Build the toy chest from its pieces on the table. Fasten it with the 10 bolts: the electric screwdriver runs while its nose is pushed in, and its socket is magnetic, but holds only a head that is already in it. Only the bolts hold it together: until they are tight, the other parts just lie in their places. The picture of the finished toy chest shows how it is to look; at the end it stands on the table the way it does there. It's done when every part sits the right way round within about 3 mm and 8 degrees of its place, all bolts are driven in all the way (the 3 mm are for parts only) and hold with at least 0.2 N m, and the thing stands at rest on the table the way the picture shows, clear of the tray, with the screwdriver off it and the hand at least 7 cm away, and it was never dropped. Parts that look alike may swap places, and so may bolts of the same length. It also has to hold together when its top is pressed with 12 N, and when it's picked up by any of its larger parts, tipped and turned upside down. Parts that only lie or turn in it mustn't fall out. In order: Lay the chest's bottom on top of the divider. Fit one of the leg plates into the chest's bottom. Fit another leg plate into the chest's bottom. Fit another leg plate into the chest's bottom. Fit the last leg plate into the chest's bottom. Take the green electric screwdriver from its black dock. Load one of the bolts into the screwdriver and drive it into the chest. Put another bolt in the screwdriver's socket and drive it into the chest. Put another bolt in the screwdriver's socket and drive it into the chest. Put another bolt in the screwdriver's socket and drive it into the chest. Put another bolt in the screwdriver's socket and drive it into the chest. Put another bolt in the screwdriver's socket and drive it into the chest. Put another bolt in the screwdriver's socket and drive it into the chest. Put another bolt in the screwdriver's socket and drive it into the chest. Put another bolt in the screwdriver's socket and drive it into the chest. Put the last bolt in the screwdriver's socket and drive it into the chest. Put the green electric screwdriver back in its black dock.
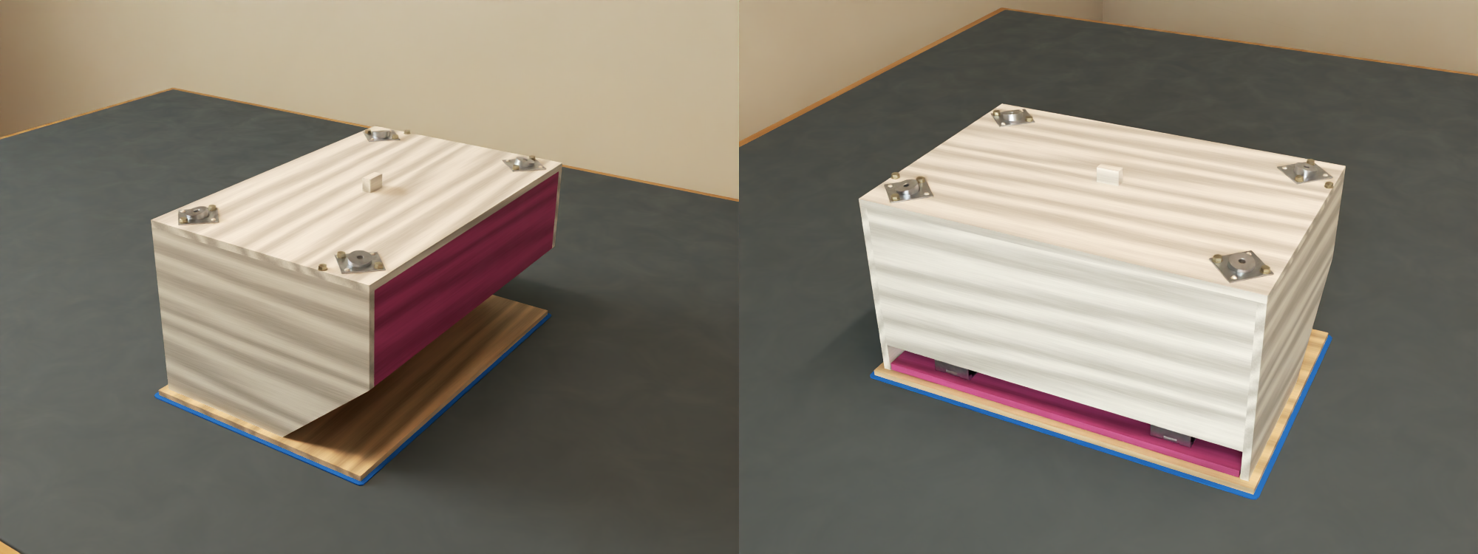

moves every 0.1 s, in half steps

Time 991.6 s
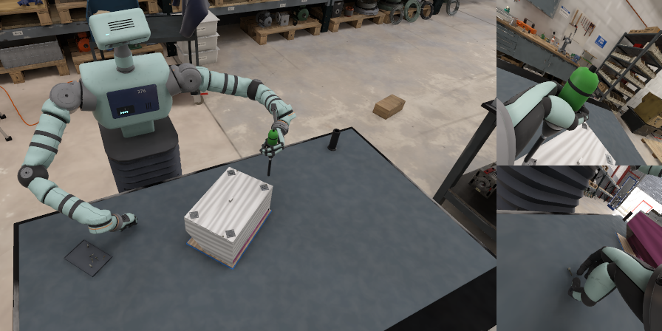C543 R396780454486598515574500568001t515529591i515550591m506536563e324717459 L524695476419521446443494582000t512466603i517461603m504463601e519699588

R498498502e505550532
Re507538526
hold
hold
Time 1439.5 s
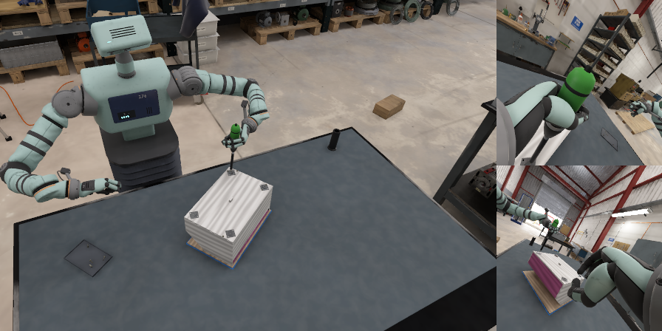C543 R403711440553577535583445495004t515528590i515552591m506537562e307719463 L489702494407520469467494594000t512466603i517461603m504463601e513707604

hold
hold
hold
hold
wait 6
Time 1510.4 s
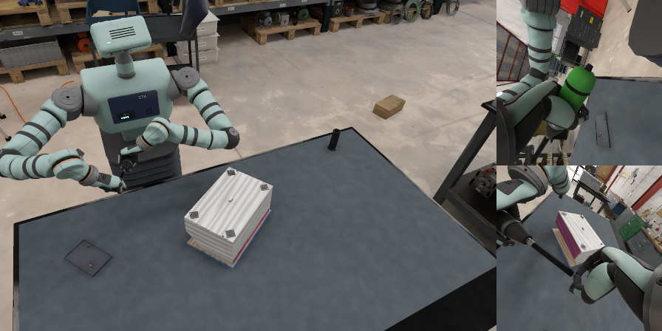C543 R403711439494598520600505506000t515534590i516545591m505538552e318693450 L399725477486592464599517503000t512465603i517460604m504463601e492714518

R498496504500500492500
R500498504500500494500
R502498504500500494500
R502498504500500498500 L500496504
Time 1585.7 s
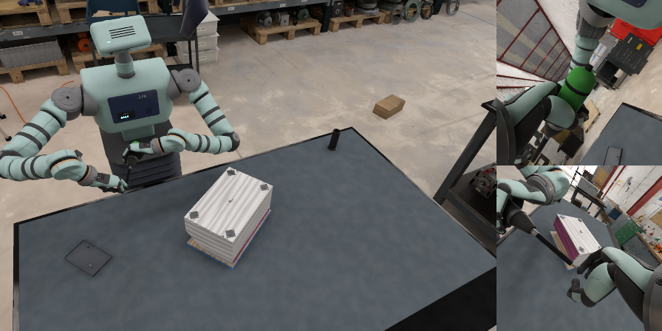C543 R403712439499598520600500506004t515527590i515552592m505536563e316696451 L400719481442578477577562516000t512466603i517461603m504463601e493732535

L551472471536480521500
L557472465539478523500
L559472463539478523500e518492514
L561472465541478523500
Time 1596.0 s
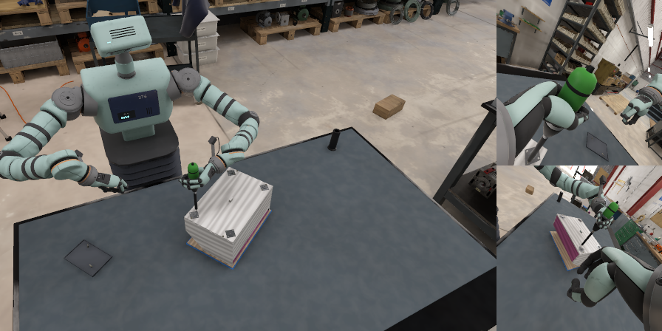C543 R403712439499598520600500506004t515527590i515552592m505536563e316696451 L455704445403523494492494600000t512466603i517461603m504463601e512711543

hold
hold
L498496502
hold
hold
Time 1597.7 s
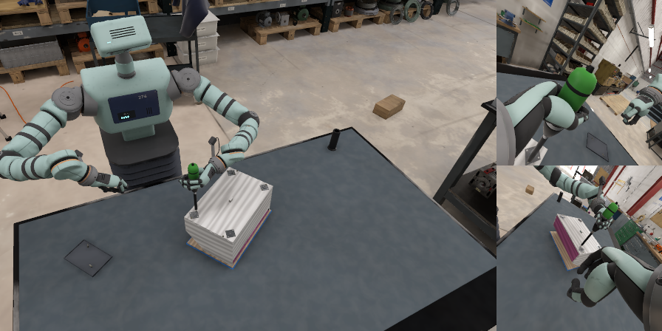C543 R403712439499598520600500506004t515527590i515552592m505536563e316696451 L455704445403523493492494600000t512466603i517461603m504463601e512711543

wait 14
Lt507481492
hold
hold
hold
hold
hold
hold
hold
hold
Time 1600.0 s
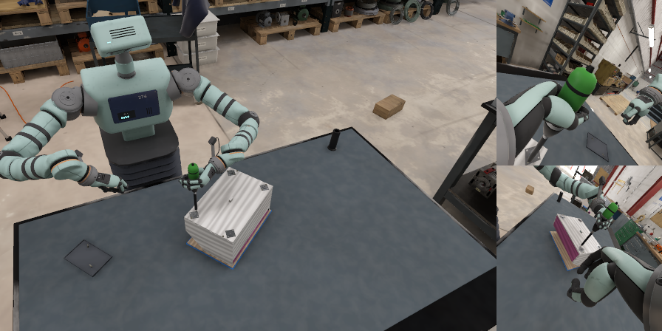C543 R403712439499598520600500506004t515527590i515552592m505536563e316696451 L455704445403523493492494600000t512466603i517461603m504463601e512711543

hold
hold
hold
hold
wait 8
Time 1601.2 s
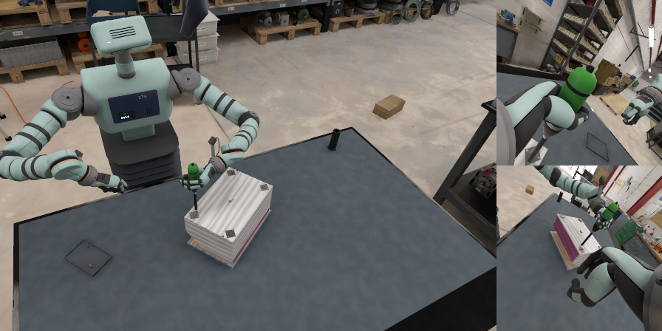C543 R403712439499598520600500506004t515527590i515552592m505536563e316696451 L455704445403523493492494600000t512466603i517461603m504463601e512711543

hold
hold
hold
hold
hold
Lt506481492
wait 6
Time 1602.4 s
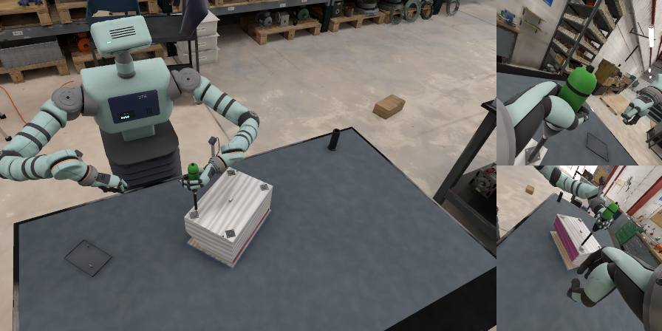C543 R403712439499598520600500506004t515527590i515552592m505536563e316696451 L455704445403523493492494600000t512466603i517461603m504463601e512711543

hold
hold
hold
hold
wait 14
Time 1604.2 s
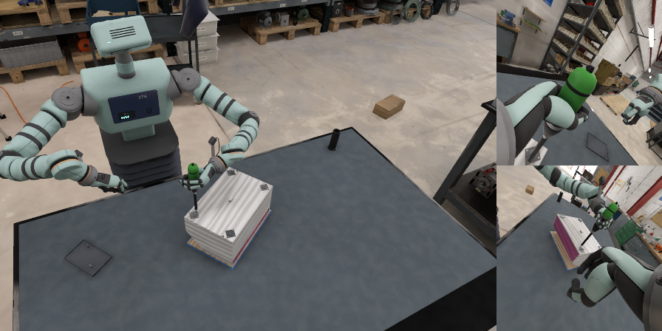C543 R403712439499598520600500506004t515527590i515552592m505536563e316696451 L455704445403523493492494600000t512466603i517461603m504463601e512711543

hold
hold
hold
hold
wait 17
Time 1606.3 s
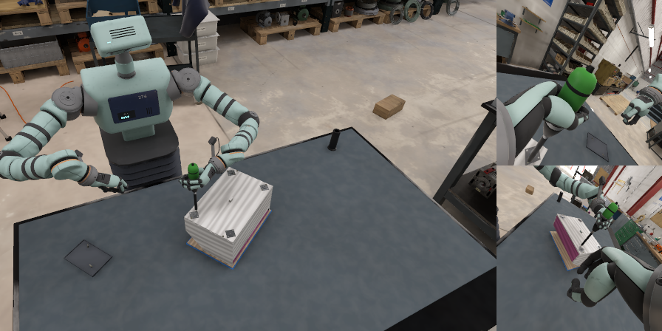C543 R403712439499598520600500506004t515527590i515552592m505536563e316696451 L455704445403523493492494600000t512466603i517461603m504463601e512711543

hold
hold
hold
hold
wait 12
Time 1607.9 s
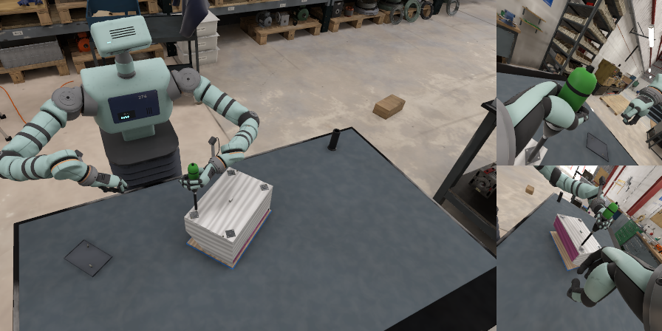C543 R403712439499598520600500506004t515527590i515552592m505536563e316696451 L455704445403523493492494600000t512466603i517461603m504463601e512711543

hold
hold
hold
hold
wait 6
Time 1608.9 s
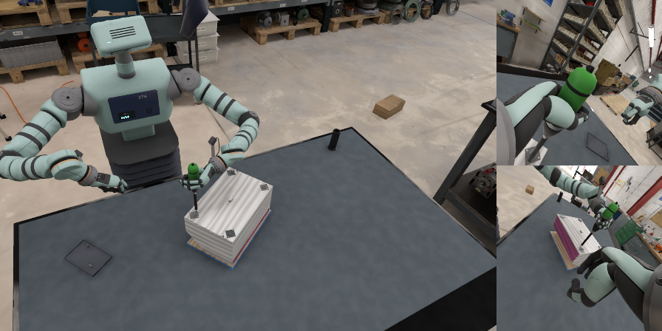C543 R403712439499598520600500506004t515527590i515552592m505536563e316696451 L455704445403523493492494600000t512466603i517461603m504463601e512711543

hold
hold
hold
hold
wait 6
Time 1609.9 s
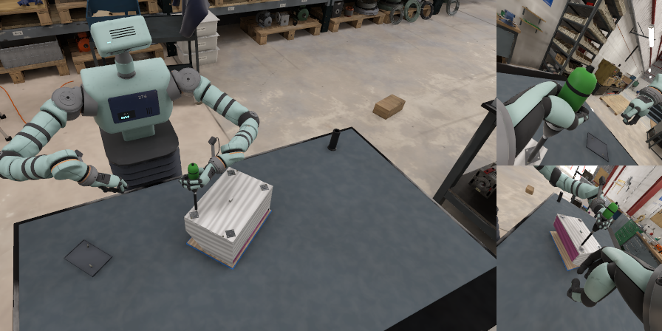C543 R403712439499598520600500506004t515527590i515552592m505536563e316696451 L455704445403523493492494600000t512466603i517461603m504463601e512711543

hold
hold
hold
hold
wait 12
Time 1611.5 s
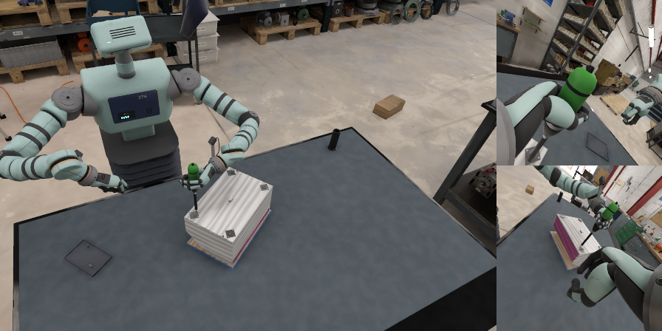C543 R403712439499598520600500506004t515527590i515552592m505536563e316696451 L455704445403523493492494600000t512466603i517461603m504463601e512711543

hold
hold
hold
hold
hold
hold
Lt507481492
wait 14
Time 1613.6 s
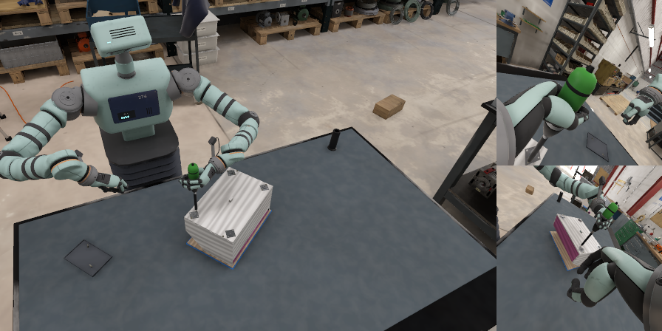C543 R403712439499598520600500506004t515527590i515552592m505536563e316696451 L455704445403523493492494600000t512466603i517461603m504463601e512711543

hold
hold
hold
hold
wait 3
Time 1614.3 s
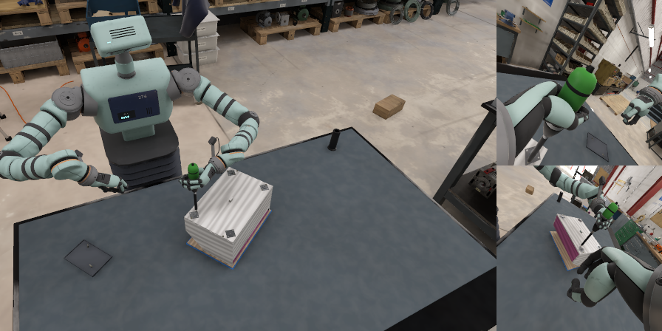C543 R403712439499598520600500506004t515527590i515552592m505536563e316696451 L455704445403523493492494600000t512466603i517461603m504463601e512711543

hold
hold
hold
hold
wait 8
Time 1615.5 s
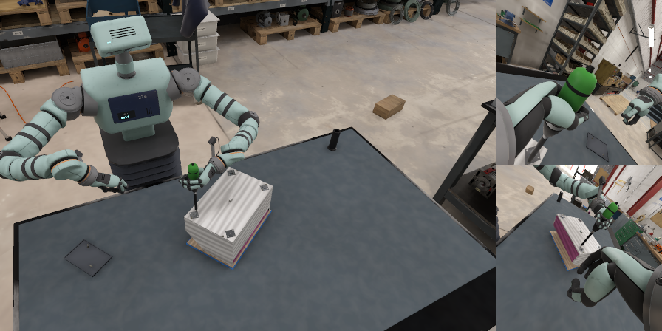C543 R403712439499598520600500506004t515527590i515552592m505536563e316696451 L455704445403523493492494600000t512466603i517461603m504463601e512711543

hold
hold
hold
hold
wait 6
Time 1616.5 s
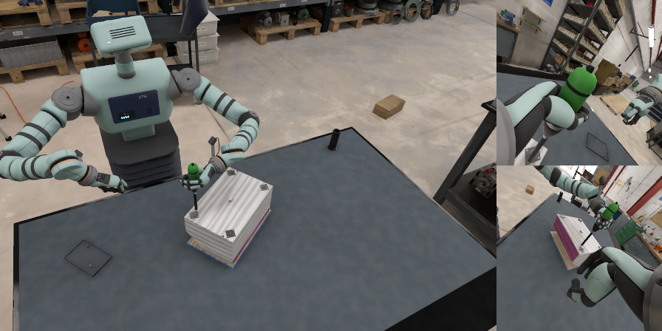C543 R403712439499598520600500506004t515527590i515552592m505536563e316696451 L455704445403523493492494600000t512466603i517461603m504463601e512711543

hold
hold
hold
hold
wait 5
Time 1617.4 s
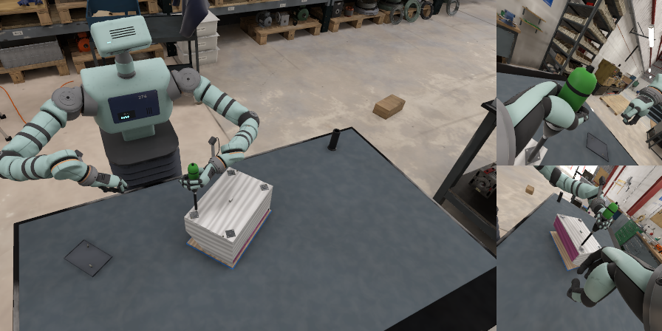C543 R403712439499598520600500506004t515527590i515552592m505536563e316696451 L455704445403523493492494600000t512466603i517461603m504463601e512711543

hold
hold
hold
hold
Lt506481492
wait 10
L500496502
hold
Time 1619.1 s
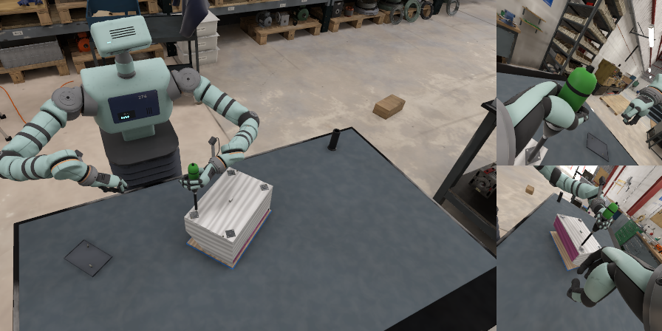C543 R403712439499598520600500506004t515527590i515552592m505536563e316696451 L456704445403523493492494600000t512466603i517461603m504463601e512711543

L500496502
hold
L500496502
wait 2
L498496502
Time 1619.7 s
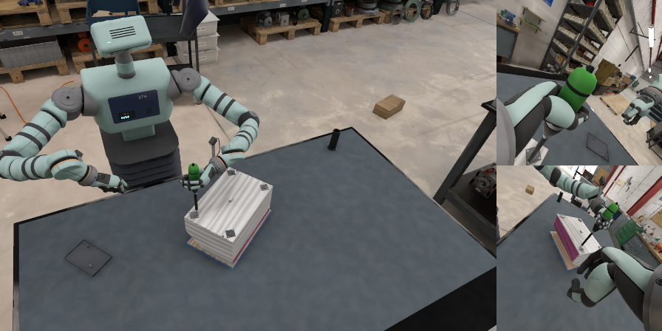C543 R403712439499598520600500506004t515527590i515552592m505536563e316696451 L456705445403523493492494600000t512466603i517461603m504463601e512711543

hold
hold
hold
hold
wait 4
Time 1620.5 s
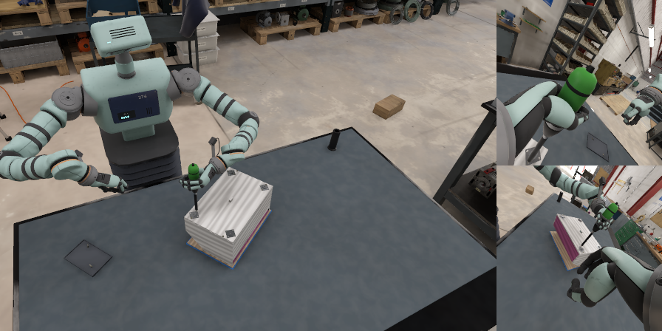C543 R403712439499598520600500506004t515527590i515552592m505536563e316696451 L456705445403523493492494600000t512466603i517461603m504463601e512711543

hold
hold
hold
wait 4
L498498504
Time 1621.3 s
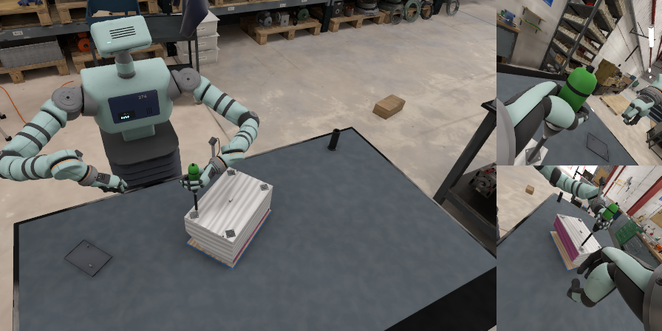C543 R403712439499598520600500506004t515527590i515552592m505536563e316696451 L456705445403523493492494600000t512466603i517461603m504463601e512711543

hold
L498498504
L498498504
L498498502
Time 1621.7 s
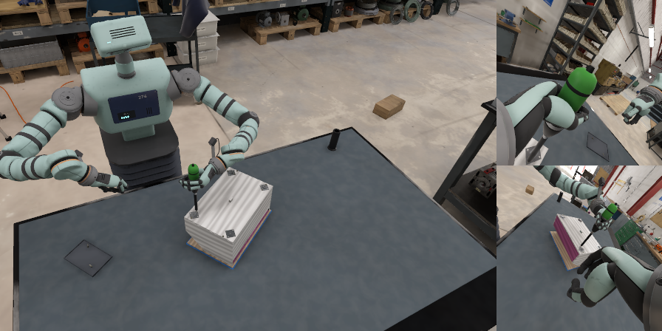C543 R403712439499598520600500506004t515527590i515552592m505536563e316696451 L456705445403523493492494600000t512466603i517461603m504463601e512712543

L498498502
L500500502
L500500502
L500498502
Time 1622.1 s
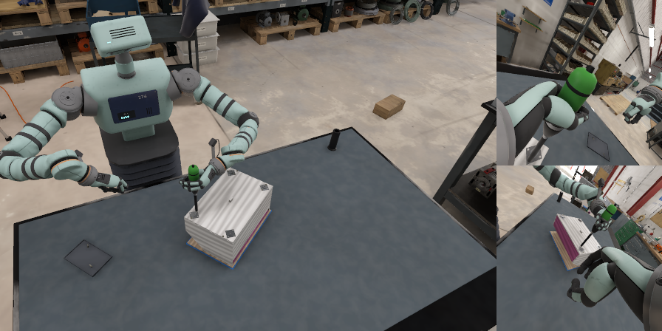C543 R403712439499598520600500506004t515527590i515552592m505536563e316696451 L456706445403523493492494600000t512466603i517461603m504463601e512712543

L500498504
hold
L498496502
hold
hold
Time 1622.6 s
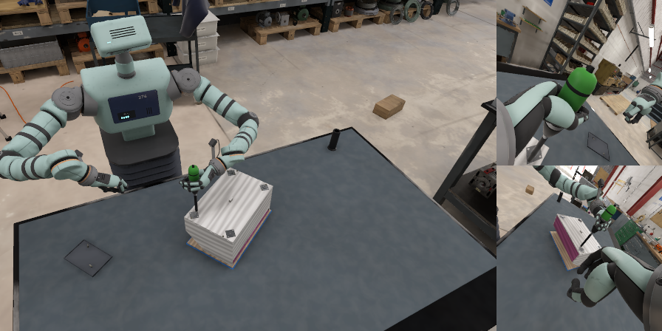C543 R403712439499598520600500506004t515527590i515552592m505536563e316696451 L456706445403523493492494600000t512466603i517461603m504463601e512713543

hold
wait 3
L500498504
hold
L498498502
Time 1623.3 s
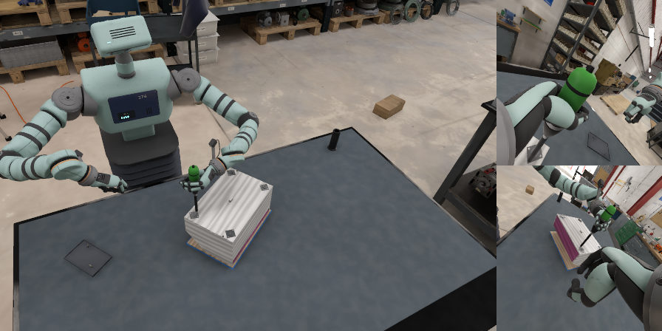C543 R403712439499598520600500506004t515527590i515552592m505536563e316696451 L456707445403523493492494600000t512466603i517461603m504463601e512713543

L498498502
L498498502
L498500502
hold
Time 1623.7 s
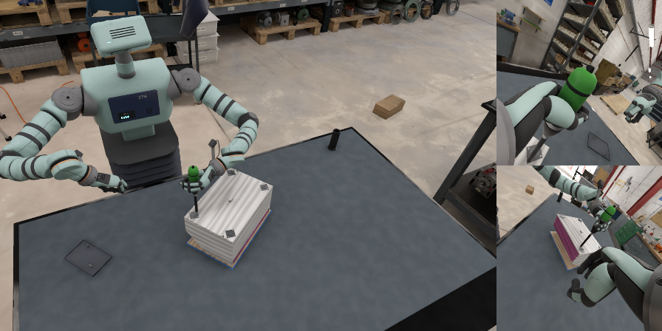C543 R403711439499598520600500506004t515527590i515552592m505536563e316696451 L456707445403523493492495600000t512466603i517461603m504463601e511713543

L500500502
L500502502
hold
L500502502
L500502502
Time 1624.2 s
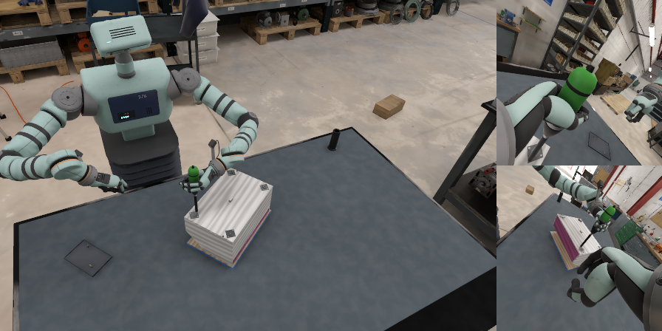C543 R403711439499598520600500506004t515527590i515552592m505536563e316696451 L456708445403524493492495600000t512466603i517461603m504463601e511713543

hold
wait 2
L500502502
hold
hold
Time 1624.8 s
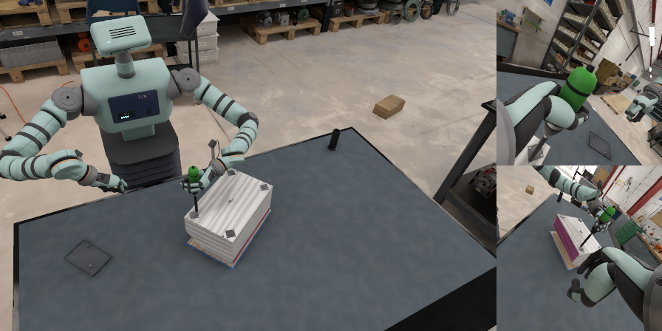C543 R403711439499598520600500506004t515527590i515552592m505536563e316696451 L456708445403524493492495600000t513466603i517461603m504463601e511713543

hold
hold
hold
hold
